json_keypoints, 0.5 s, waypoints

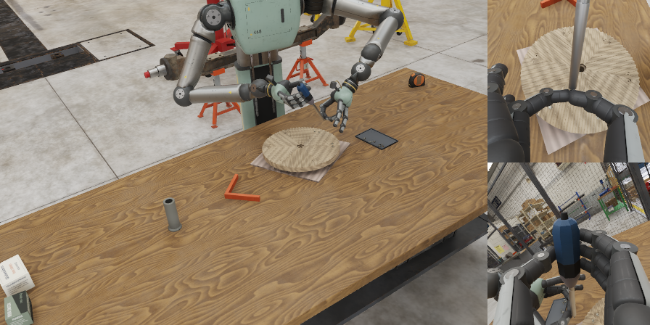R 567 -17 1039, 86 49 15, 49 -72 -49, 25, tips 0 -23 145, 23 20 147, 0 19 146, -23 19 146. L 552 71 900, 20 -75 -63, -97 -26 0, 0, tips 0 8 127, 23 -84 142, 0 -4 130, -23 -84 142. Base. Camera 2112 -591 1801, -83 17 -53, 27 96 -11
{"right": {"points": [464.2, -75.4, 1020.6, 556.3, -0.7, 1049.4, 578.3, -32.7, 1027.6], "thumb": [0.0, -23.0, 144.7], "index": [23.0, 19.5, 146.8], "middle": [0.0, 19.4, 146.0], "ring": [-23.0, 19.3, 145.8]}, "left": {"points": [527.7, 161.0, 975.1, 542.1, 68.0, 900.0, 561.4, 73.2, 899.9], "thumb": [0.0, 7.8, 127.5], "index": [23.0, -83.7, 142.0], "middle": [0.0, -4.5, 130.0], "ring": [-23.0, -83.7, 142.2]}, "base": [0.0, 0.0, 0.000]}

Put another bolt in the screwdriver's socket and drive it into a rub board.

{"right": {"points": [463.5, -79.6, 1026.0, 559.0, -9.6, 1050.9, 574.2, -31.7, 1035.8], "thumb": [0.0, 8.1, 130.7], "index": [23.0, 3.5, 140.6], "middle": [0.0, 0.2, 138.8], "ring": [-23.0, 0.2, 138.4]}, "left": {"points": [525.1, 174.1, 963.2, 536.0, 80.2, 888.1, 562.3, 87.2, 888.0], "thumb": [0.0, 14.1, 129.6], "index": [23.0, -102.6, 128.9], "middle": [0.0, -10.7, 130.2], "ring": [-23.0, -101.3, 130.8]}, "base": [0.2, -0.5, 0.000]}
